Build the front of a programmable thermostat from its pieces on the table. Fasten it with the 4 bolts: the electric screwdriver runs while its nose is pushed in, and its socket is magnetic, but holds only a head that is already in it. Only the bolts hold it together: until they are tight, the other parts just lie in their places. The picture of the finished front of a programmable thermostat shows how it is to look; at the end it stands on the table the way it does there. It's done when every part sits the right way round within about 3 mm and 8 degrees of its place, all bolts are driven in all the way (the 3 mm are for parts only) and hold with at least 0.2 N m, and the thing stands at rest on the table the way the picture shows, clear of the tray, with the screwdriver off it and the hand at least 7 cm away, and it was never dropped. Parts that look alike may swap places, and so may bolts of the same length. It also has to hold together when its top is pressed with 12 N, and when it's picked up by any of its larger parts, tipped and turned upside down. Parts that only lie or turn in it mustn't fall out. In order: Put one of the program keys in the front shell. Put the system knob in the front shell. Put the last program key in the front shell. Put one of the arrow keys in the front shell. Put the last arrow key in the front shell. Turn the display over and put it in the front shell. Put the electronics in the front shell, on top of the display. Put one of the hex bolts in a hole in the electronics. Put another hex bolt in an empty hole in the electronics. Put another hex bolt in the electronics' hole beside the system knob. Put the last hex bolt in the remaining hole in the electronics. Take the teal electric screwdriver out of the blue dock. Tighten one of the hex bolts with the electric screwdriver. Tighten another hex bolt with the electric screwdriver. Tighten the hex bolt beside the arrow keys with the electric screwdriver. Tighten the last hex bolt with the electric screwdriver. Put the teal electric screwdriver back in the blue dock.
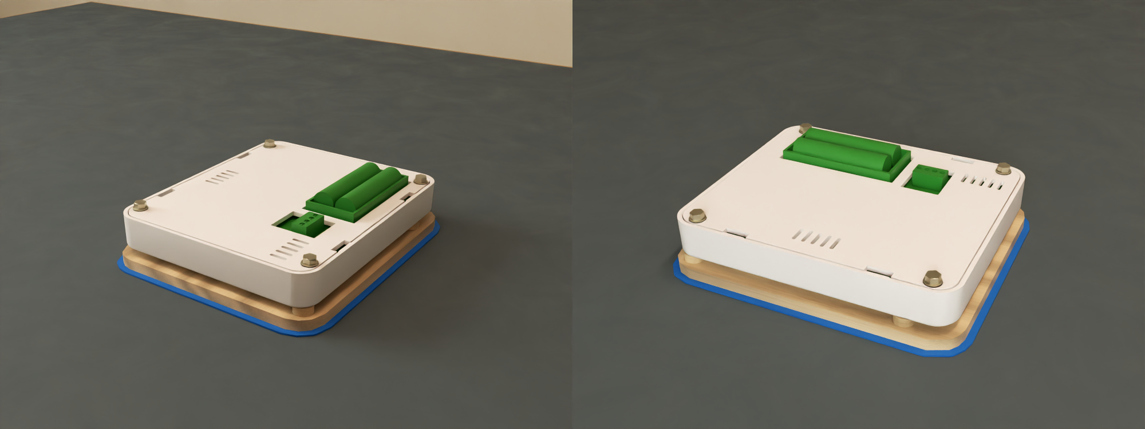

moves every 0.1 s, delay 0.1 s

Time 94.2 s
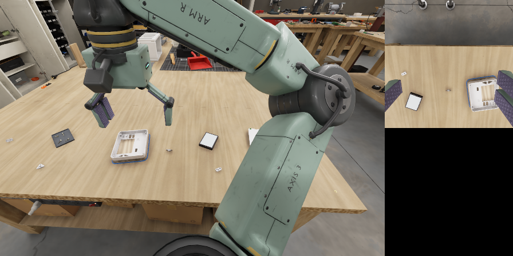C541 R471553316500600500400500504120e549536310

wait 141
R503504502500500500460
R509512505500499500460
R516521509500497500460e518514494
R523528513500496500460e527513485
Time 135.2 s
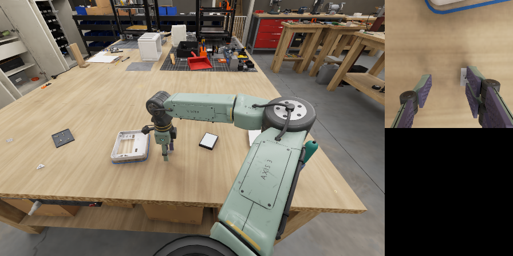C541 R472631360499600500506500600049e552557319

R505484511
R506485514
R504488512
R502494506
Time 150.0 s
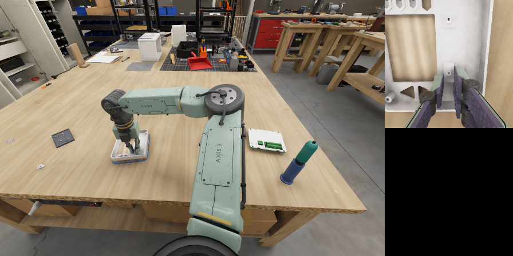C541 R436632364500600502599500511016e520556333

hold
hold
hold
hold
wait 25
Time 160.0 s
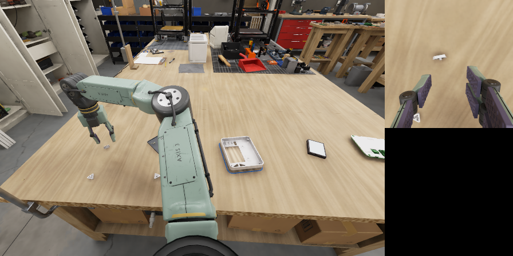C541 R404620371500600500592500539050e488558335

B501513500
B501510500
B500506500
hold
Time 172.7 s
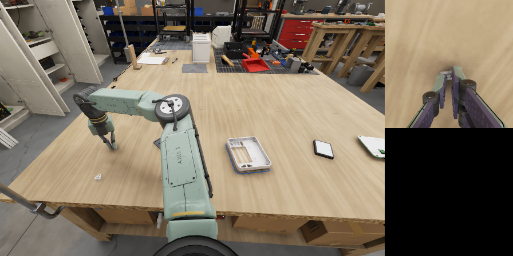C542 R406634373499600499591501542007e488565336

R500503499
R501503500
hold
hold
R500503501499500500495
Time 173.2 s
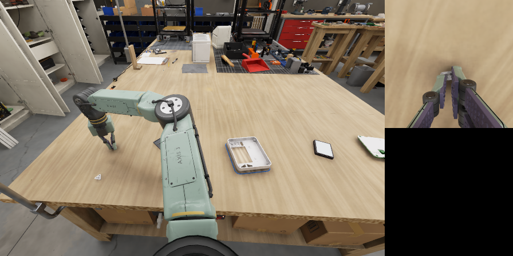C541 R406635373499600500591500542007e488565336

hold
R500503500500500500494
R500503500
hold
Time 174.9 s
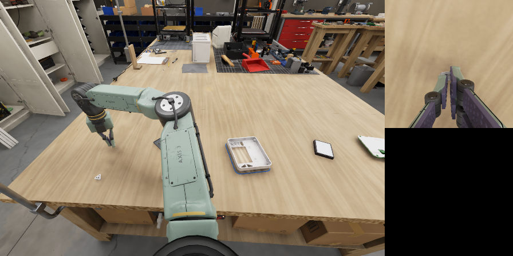C542 R407628373499600500591501542003e489563336

R538479503499492500500
R548493502499490499500
R553500504499489499500
R555500505500489500500
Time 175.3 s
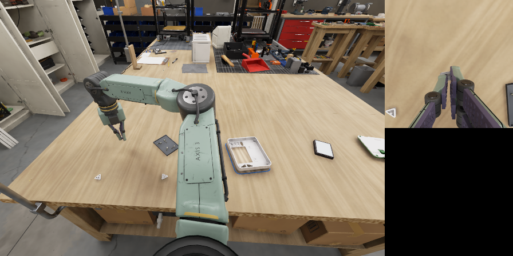C542 R424620374500600500585500553003e503557335

R555500503499489500500
R553500501499489500500
R552500500499489499500
R553500500500488499500
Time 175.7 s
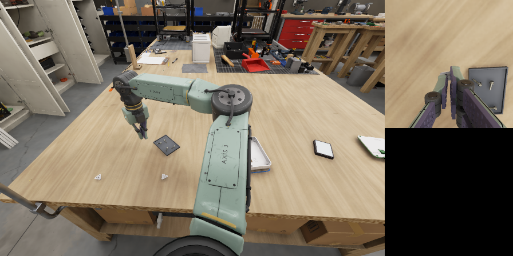C542 R446620376499600500575501566003e524556332

R554499501500488500500
R556499501499489500500
R554499500499489499500
R554500500500489499500
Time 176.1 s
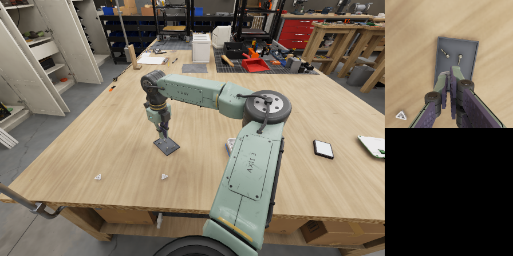C541 R470620376499600500563501578003e542556325

R552499500500489500500
R554499500499489500500
R553499501499489499500
R555500502500489499500
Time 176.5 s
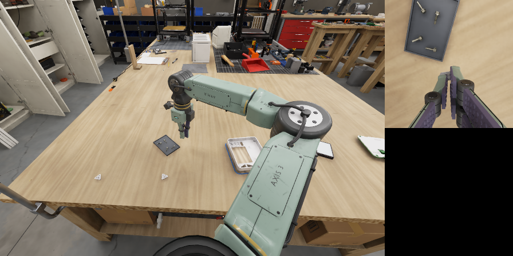C541 R492619376499600500549501587003e557557315

R555500501500489500500
R554500500500489500500
R555500501500489499500
R555500501500489499500
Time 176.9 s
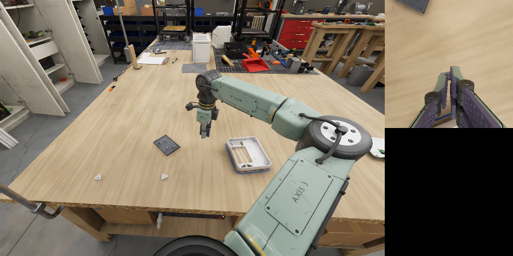C542 R516619377499600500534500594003e568559304

R554500499500489500500
R555500498500489500500
R554500499500489500500
R551500501500489499500
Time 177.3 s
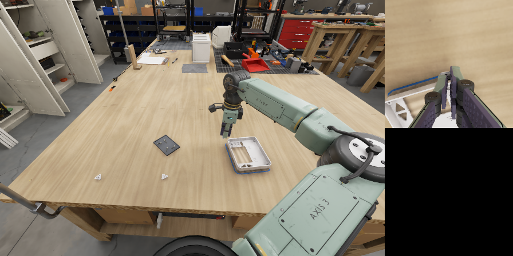C541 R539619376498600500518500598003e576561295

R550502502500489499500
R541505501500491499500
R527512501500494499500
R513516501
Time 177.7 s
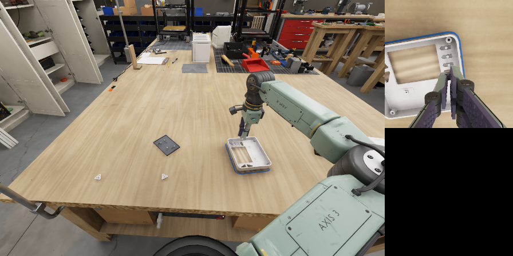C541 R558621377499600500504500600003e579564289

R505512500
R501504500500500500500
hold
hold
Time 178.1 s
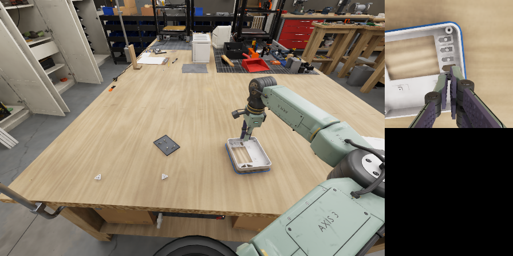C541 R560625377499600500502500600003e580566289

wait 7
R500501500
R500503500
R500505499
R500505499
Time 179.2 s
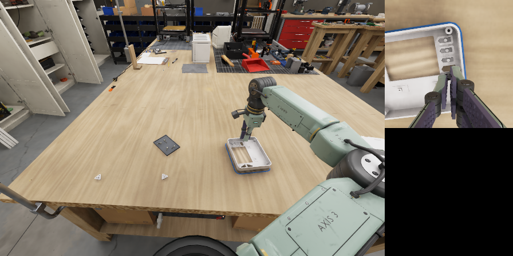C541 R560625377499600500502500600003e580566289

R500504500
R499504500
R499504500
R500504500
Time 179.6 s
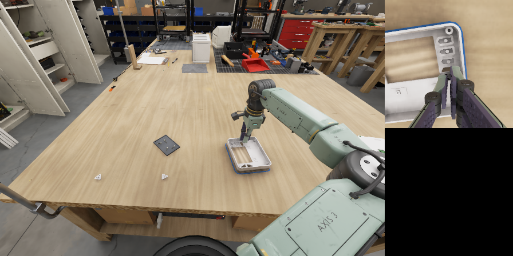C542 R560627377499600500502500600003e580567289

R500504500
R500505500
R500505501
R500504501
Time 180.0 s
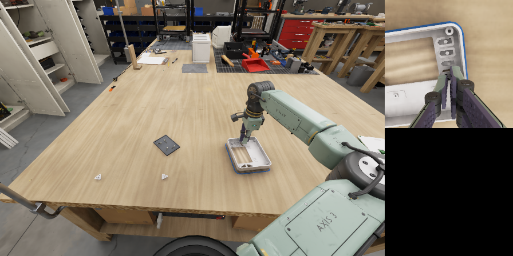C542 R560629377499600500502500600003e580568289

R500504501
R500503501
R500502501
R499501500
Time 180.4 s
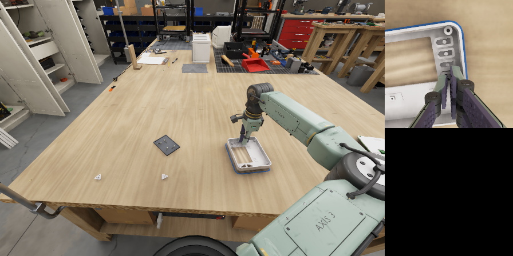C541 R560631377499600500502500600003e580569289

R500501499
hold
hold
R501500500
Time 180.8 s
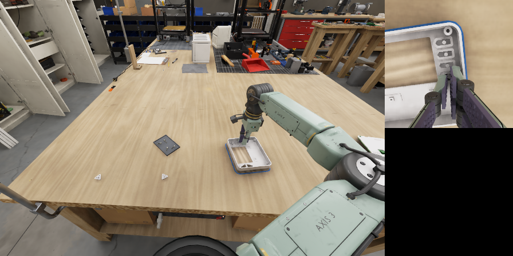C542 R560631377499600500502500600003e580569289

R500501500
hold
R500502500
R500502500
R501502500
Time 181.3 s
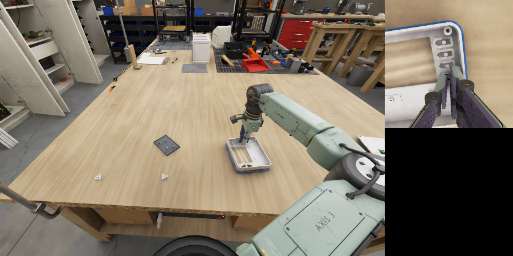C541 R560632377499600500502500600003e580569289

R500502500
hold
hold
R501502500
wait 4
R501502500500500500514
R501502500500500500503
hold
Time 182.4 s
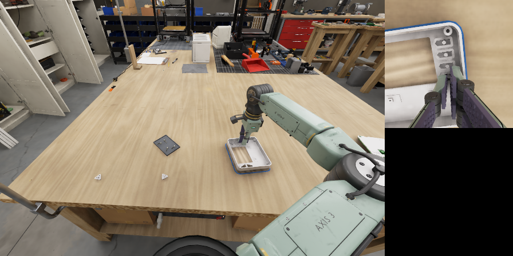C541 R560632377499600500502500600006e581570289

hold
hold
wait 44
R500501500
R500492500
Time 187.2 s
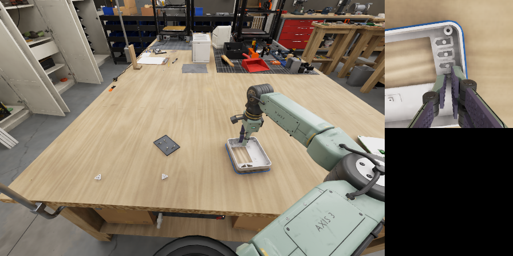C541 R560632377499600500502500600008e581570289

R498481499500500499540
R486473496500499499540
R472474492500498500540
R460484489500496500500
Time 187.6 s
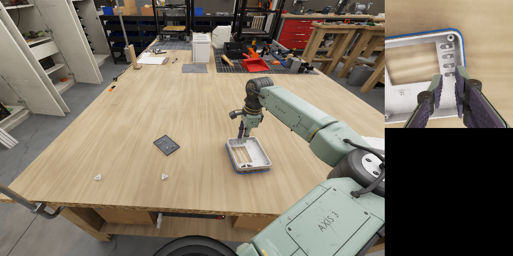C541 R558625377500600500502500600018e580566289

R453494488500495500500
R448499487500495501500
R449500487500496501500
R448500487500496500500
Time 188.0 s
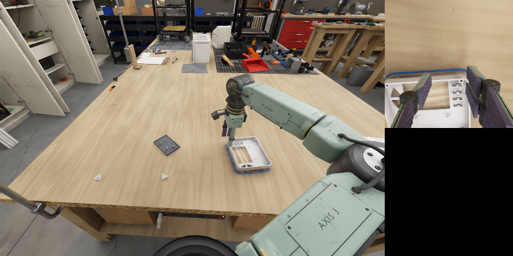C542 R536621371500600500495500600049e579562290

R450499487499495500500
R452499487499495501500
R452500487500496501500
R451500487500496501500
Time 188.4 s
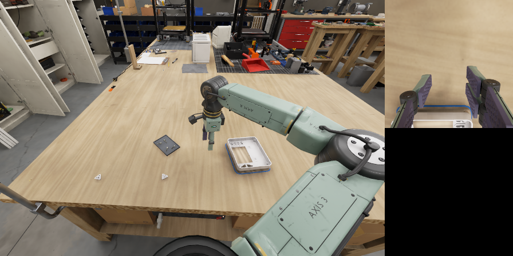C542 R515620365500600500488500599049e575560296

R451500487500495501500
R451500487500495500500
R449500486500495500500
R450501485499496501500
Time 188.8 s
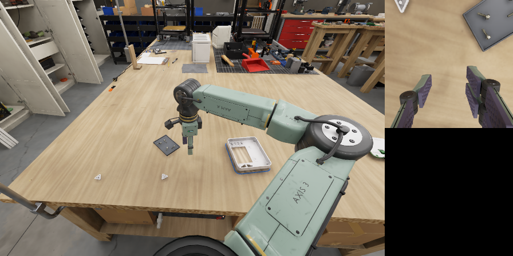C541 R493620359500600500481500598049e568559305

R449502485499496501500
R449501486500495500500
R449500486500495500500
R449500485500495501500
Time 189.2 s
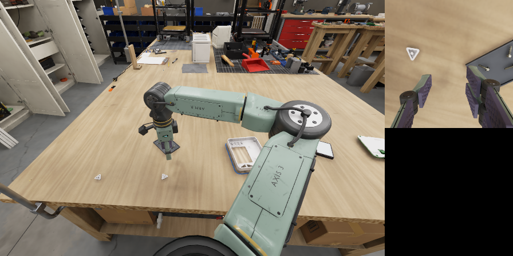C542 R472621353500600500474500597049e556557315

R450500486500496501500
R450500486500496501500
R450500487500495500500
R451500488500495500500
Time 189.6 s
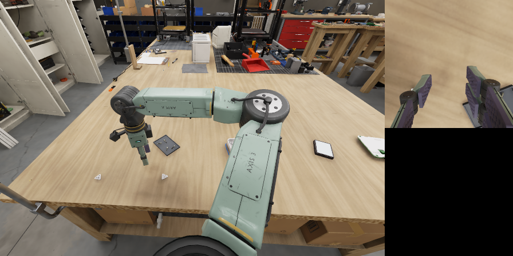C542 R450621347500600499468500595049e541556325

R449500487500495501500
R450501487500496501500
R451502486501496501500
R452501486501495501500
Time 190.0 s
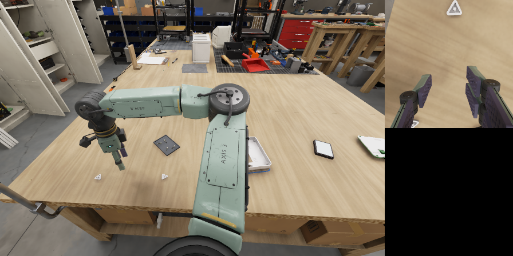C541 R429621341500600499462501592049e521556333

R455500488500495501500
R463500490500497500500
R473500492500498500500
R485500495
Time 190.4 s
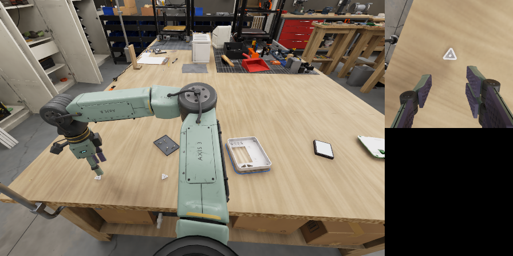C542 R411621336500600499457501590049e503556335

R494500498
hold
hold
hold
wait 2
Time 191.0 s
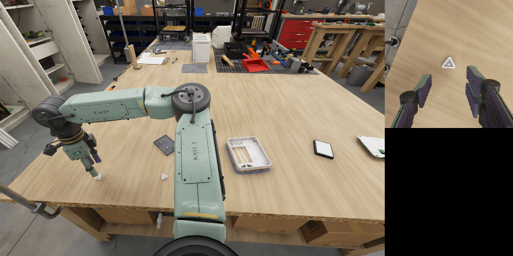C542 R409621335500600499456500590049e499557335

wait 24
R500504500500502500460
R500512499500507500500
R499519498500511500500
R498521498500511500500
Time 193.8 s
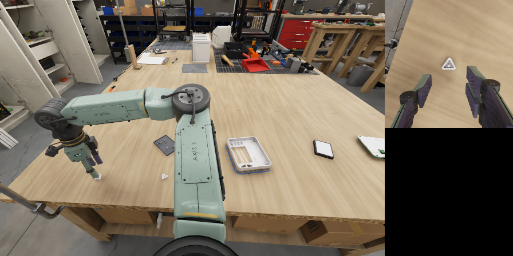C541 R409625335500600499462500593049e499557335

R499519499500508500500
R500516499500505501500
R500511500
hold
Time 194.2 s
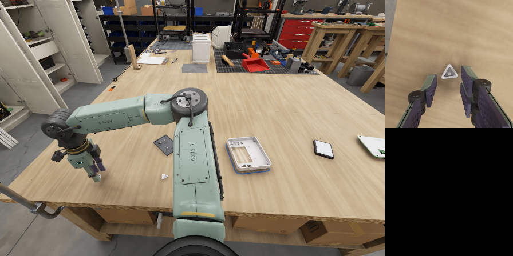C542 R408632334499600499472500596030e498560336

hold
hold
hold
hold
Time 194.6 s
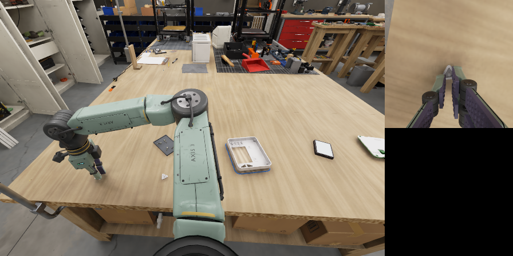C541 R408633334499600499472500596009e499561336

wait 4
R500501500
R499502500501500499500
R499503499
R499503499
R500503500
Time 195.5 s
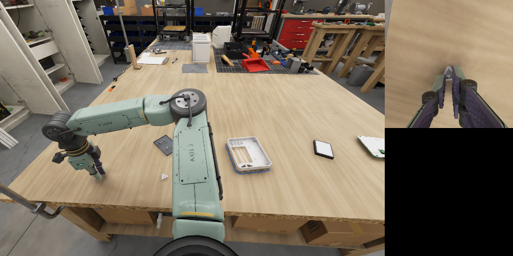C542 R408634334500600500472500596009e498561336

R500503501
R500503500
R500503500
R500504500500500500495
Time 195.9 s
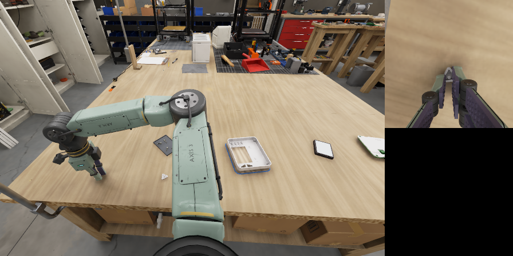C541 R408635334500600500472500596009e497561336

hold
hold
hold
hold
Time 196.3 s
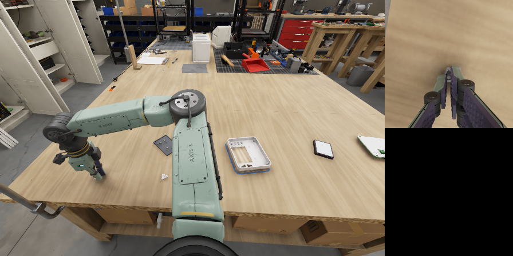C541 R408635334500600500472500596004e497562337

hold
hold
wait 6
R500500500
R501490501
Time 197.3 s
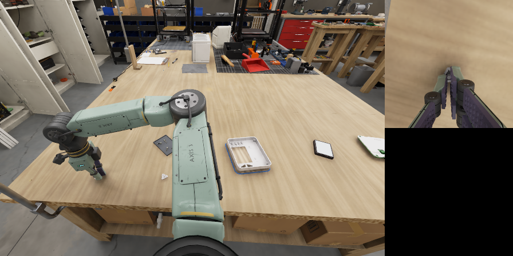C541 R408635334500600500472500596004e497562337

R503476501
R513466501500499500500e515487497
R525465502500497500500
R538479504499494500500
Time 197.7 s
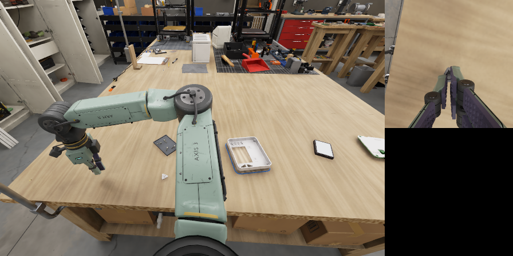C541 R412624335500600500471499596004e501558336

R547492504499492500500
R552500504500492499500
R552501503500492499500
R552500503500492499500
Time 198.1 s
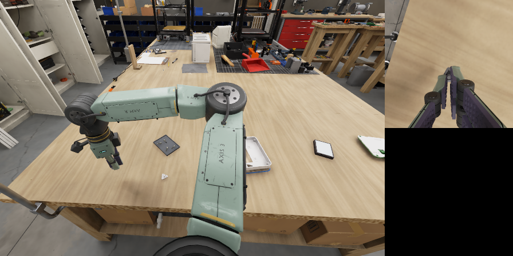C542 R432620336499600501461499592004e519555333

R552499503499492499500
R554500503499492499500
R553500503500492500500
R553500504500492500500
